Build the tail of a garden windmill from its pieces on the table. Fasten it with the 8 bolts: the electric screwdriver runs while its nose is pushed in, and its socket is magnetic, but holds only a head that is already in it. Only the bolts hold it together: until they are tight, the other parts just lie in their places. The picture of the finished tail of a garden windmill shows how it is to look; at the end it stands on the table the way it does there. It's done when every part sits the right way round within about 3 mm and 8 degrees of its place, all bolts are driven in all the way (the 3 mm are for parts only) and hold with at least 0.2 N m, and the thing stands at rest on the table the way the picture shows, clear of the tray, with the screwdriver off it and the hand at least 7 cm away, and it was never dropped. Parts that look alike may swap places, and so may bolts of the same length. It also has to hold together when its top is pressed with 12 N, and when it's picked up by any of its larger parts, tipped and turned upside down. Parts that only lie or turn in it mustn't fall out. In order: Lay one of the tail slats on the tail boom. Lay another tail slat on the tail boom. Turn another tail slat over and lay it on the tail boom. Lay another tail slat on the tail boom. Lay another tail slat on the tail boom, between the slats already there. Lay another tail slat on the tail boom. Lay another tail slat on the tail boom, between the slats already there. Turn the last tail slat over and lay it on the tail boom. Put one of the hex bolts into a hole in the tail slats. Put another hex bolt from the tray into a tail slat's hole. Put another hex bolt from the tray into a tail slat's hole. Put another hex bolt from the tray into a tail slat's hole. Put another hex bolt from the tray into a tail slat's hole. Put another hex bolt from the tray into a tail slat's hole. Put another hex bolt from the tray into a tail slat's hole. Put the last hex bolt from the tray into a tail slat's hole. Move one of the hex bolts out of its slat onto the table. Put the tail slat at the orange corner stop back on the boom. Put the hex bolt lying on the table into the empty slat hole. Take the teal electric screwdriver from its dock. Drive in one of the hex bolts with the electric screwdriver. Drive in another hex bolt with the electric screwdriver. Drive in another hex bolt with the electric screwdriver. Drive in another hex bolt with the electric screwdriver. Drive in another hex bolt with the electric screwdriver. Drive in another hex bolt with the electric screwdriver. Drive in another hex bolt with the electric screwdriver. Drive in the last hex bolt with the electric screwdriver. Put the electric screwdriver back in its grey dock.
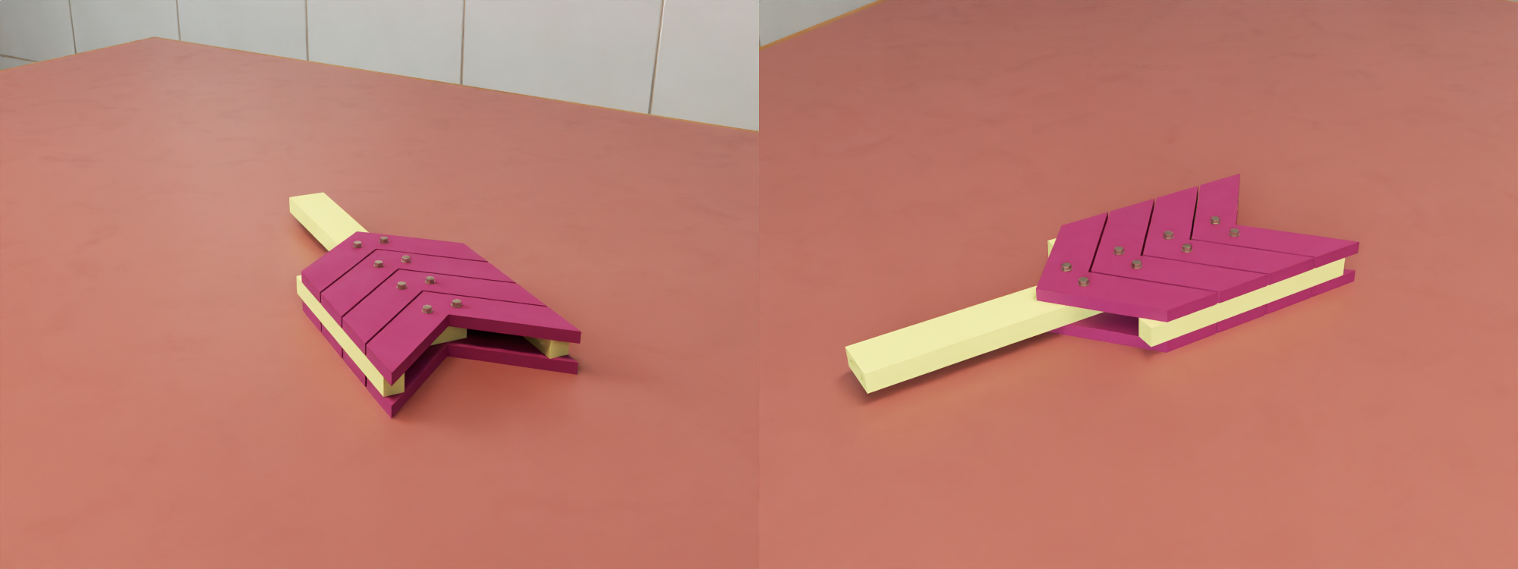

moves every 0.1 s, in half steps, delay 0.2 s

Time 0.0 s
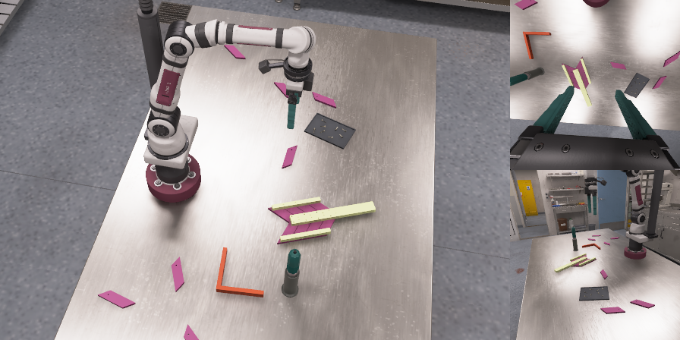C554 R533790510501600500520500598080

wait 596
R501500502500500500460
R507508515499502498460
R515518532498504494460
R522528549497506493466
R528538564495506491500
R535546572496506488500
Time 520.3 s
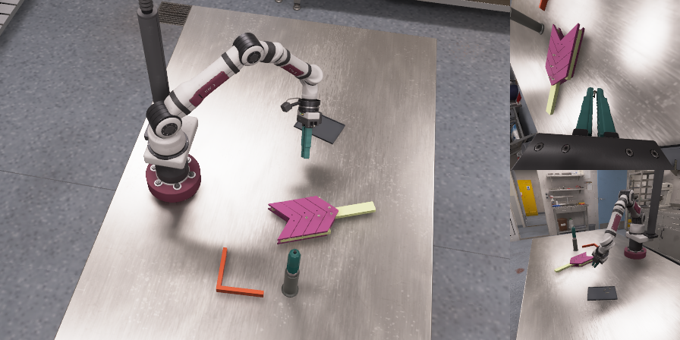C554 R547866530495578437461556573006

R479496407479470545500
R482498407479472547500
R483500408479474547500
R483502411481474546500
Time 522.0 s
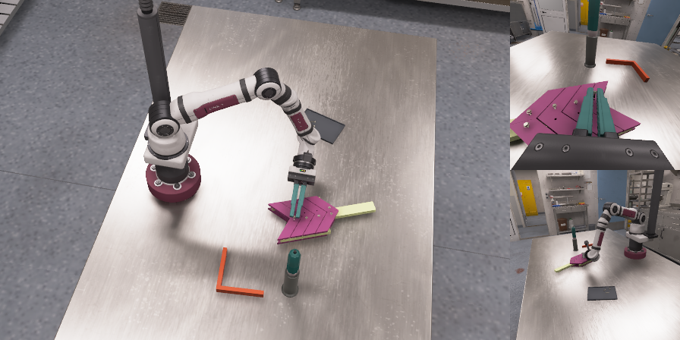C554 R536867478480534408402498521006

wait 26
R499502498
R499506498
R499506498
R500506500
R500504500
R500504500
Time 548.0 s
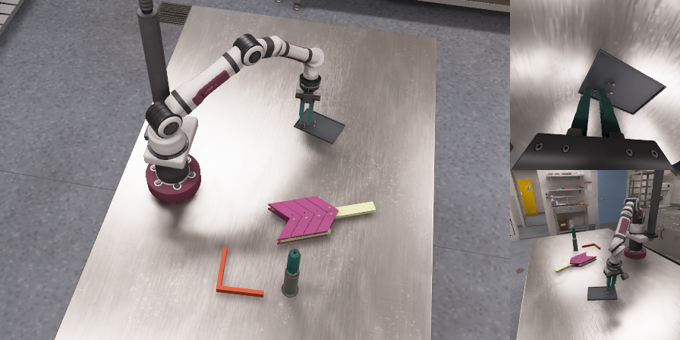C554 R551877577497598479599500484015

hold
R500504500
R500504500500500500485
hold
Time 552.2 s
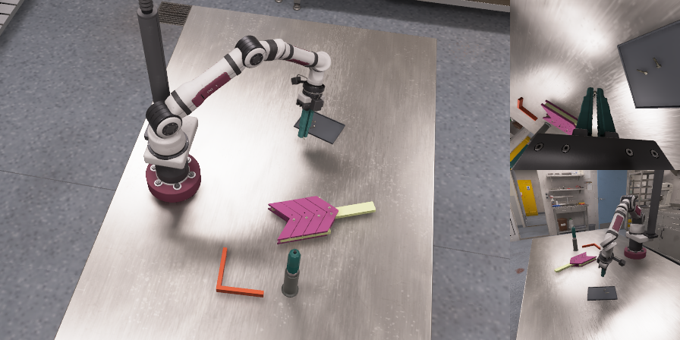C554 R547868555484590459581536547006

R489488432493458536500
R489490432494458538500
R489494429494460538500
R489496429496460539500
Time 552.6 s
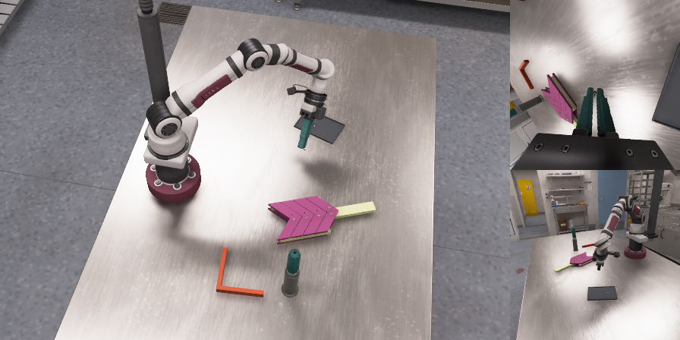C554 R545865541478583449550555567006

R491496428497460541500
R491496428497462541500
R491496431498464542500
R488494433498466542500
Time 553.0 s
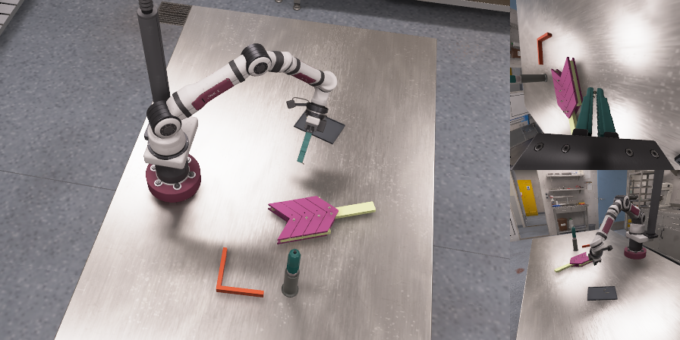C554 R543864526472574439510565575006

R488496433499466544500
R486498434501466546500
R487498436502468547500
R488498440502470547500
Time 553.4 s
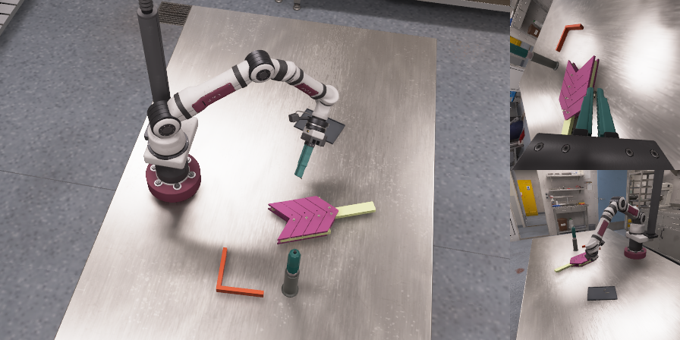C554 R541864511466564431470562573006

R491500443502472547500
R493502447502472547500
R493504447503474549500
R491506451504476550500
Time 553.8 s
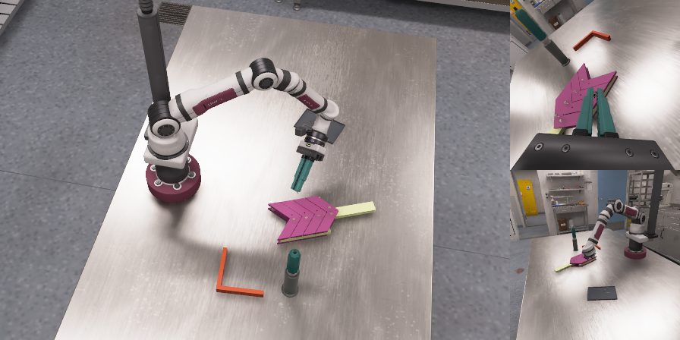C554 R538863498462553424435543563006

R493508457503480546500
R495510465503482539500
R497510474502488529500
R498510484502492519500
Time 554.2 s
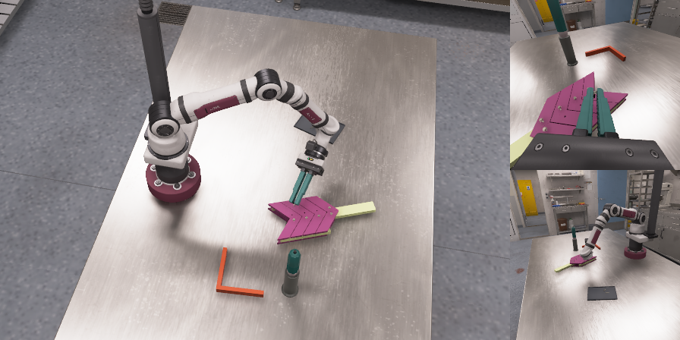C554 R536865487458541419415513551006

R499508493
R499506498500498503500
R500504500
R500502500
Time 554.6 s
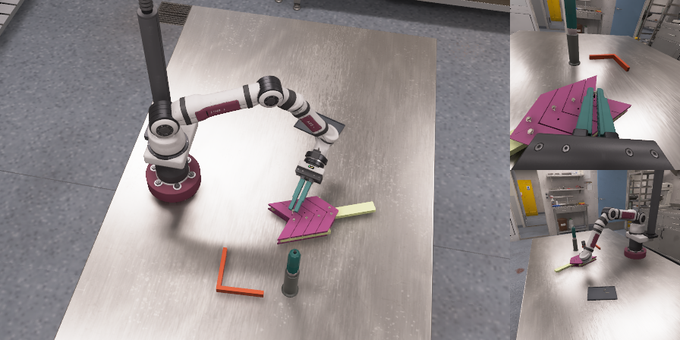C554 R535867483457536417411499545006

hold
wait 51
R498502501
R498504501
R498504501
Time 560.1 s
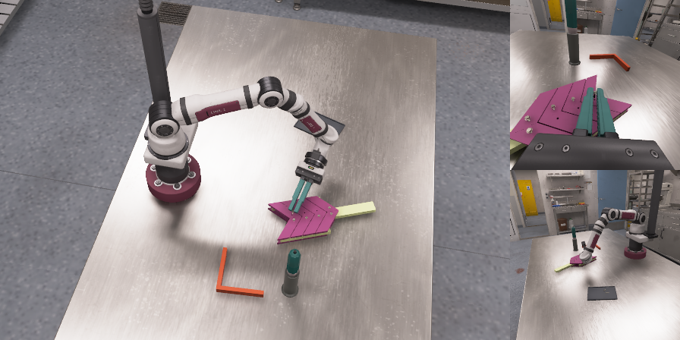C554 R535867483457535417411499545006

hold
R500504500
R500504500
R499504498
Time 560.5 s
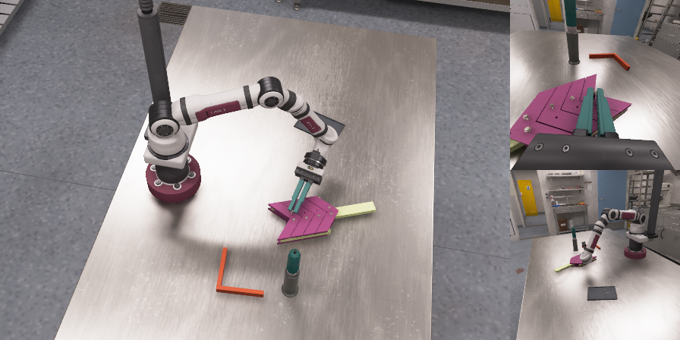C554 R535868484457535417411499545006

hold
R500502500
hold
hold
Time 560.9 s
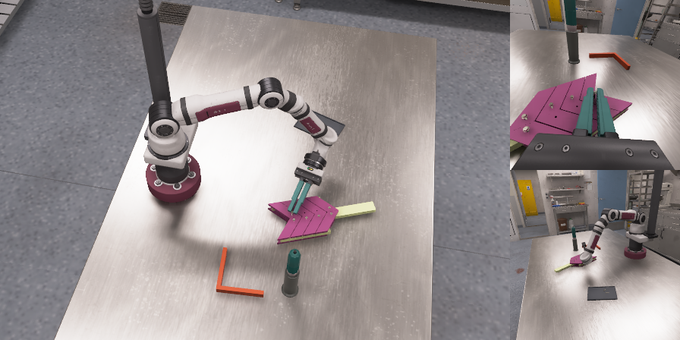C554 R535869484457535417411499545006

R502500499
hold
R500502500
hold
hold
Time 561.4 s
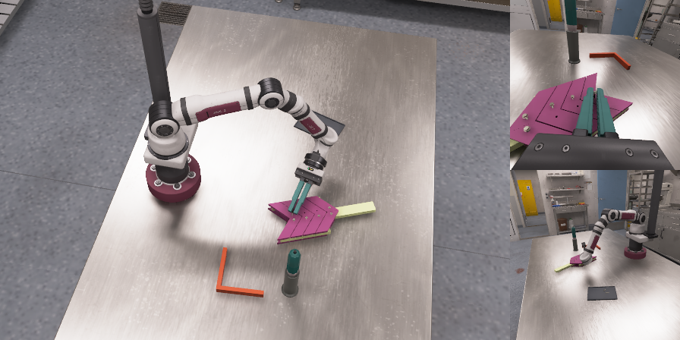C554 R535869483457535417411499545006

hold
R500502500
hold
hold
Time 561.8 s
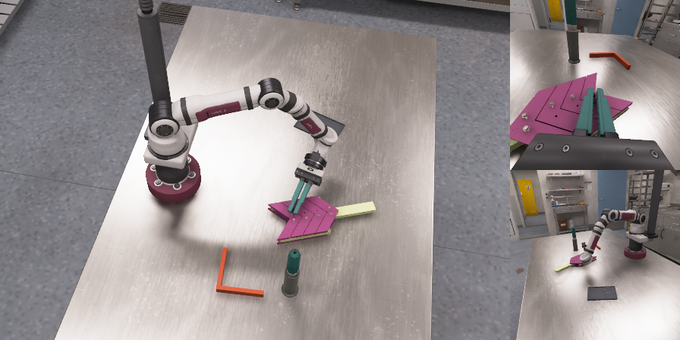C554 R535869483457535417411499545006

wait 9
R500502500
R500504503
hold
R500502500500500500514
R500502500500500500504
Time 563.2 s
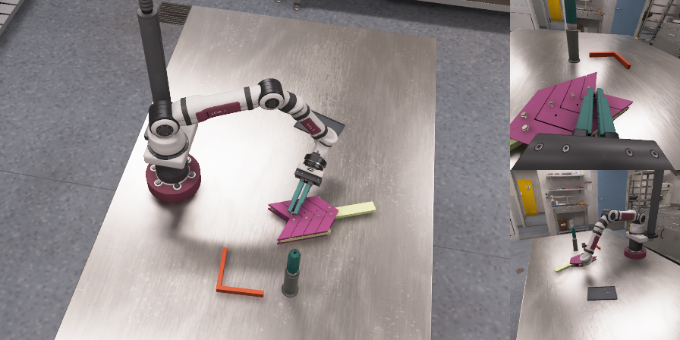C554 R535870484457535417411499545006

hold
hold
hold
hold
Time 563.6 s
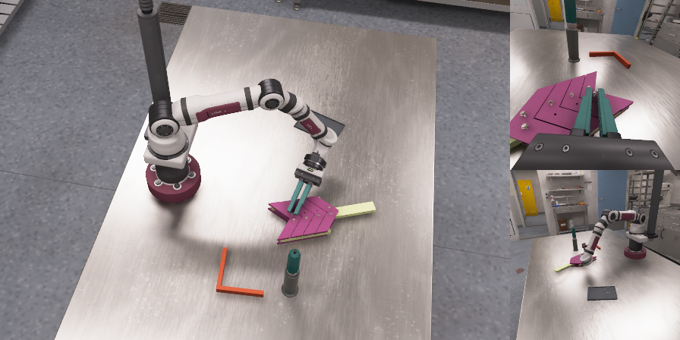C554 R535870484457535417411499545010

hold
hold
hold
hold
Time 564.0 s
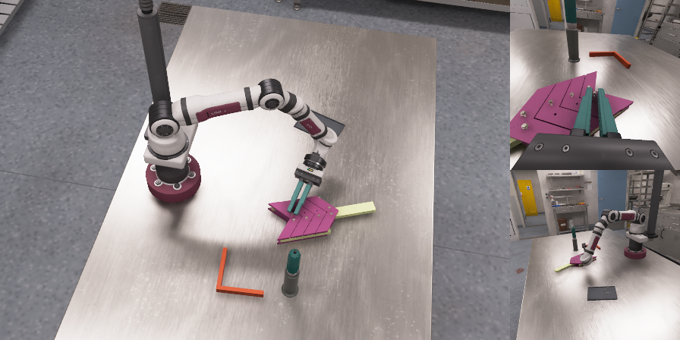C554 R535870484457535417411499545010

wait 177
R500498500
R501494502
R502490506502500499505
R504482512507498502500
R506476521513496507500
R510470535524492514500
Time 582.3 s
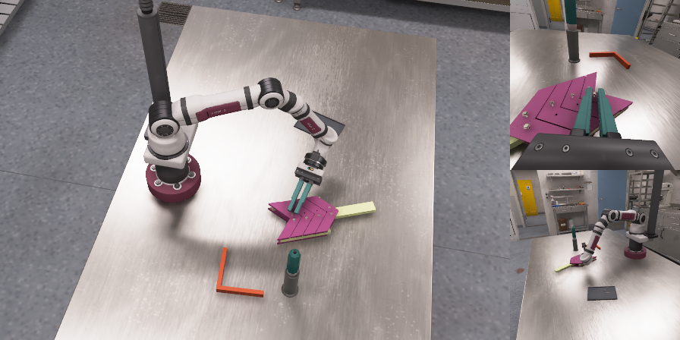C554 R535869484458536417411499545010

R513468548533486519500
R514470563540482522500
R516474574544480523500
R519478582544478523500
